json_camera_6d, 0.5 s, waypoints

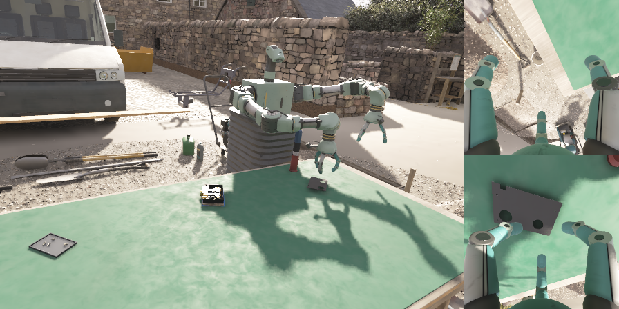R 456 71 1522, -4 94 33, 58 -24 78, 73, tips 0 -43 146, 39 23 146, -39 23 145. L 745 -91 1671, -7 93 36, -86 12 -49, 142, tips 0 82 147, 71 -41 147, -71 -41 147. Base. Camera 650, 7 -93 -35
{"right": {"position": [0.456, 0.071, 1.522], "rotation": [-0.813, -0.219, 0.539, 0.580, -0.244, 0.777], "gripper": 0.073, "thumb": [0.000, -0.043, 0.146], "index": [0.039, 0.023, 0.146], "middle": [-0.039, 0.023, 0.145]}, "left": {"position": [0.745, -0.091, 1.671], "rotation": [0.503, 0.342, -0.794, -0.861, 0.121, -0.494], "gripper": 0.142, "thumb": [0.000, 0.082, 0.147], "index": [0.071, -0.041, 0.147], "middle": [-0.071, -0.041, 0.147]}, "base": [0.000, 0.000, 0.000]}

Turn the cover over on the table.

{"right": {"position": [0.467, 0.102, 1.479], "rotation": [-0.636, -0.314, 0.705, 0.768, -0.173, 0.616], "gripper": 0.075, "thumb": [0.000, -0.045, 0.147], "index": [0.039, 0.023, 0.147], "middle": [-0.039, 0.023, 0.146]}, "left": {"position": [0.745, -0.091, 1.671], "rotation": [0.503, 0.342, -0.794, -0.861, 0.124, -0.493], "gripper": 0.142, "thumb": [0.000, 0.082, 0.147], "index": [0.071, -0.041, 0.147], "middle": [-0.071, -0.041, 0.147]}, "base": [0.000, 0.000, 0.000]}
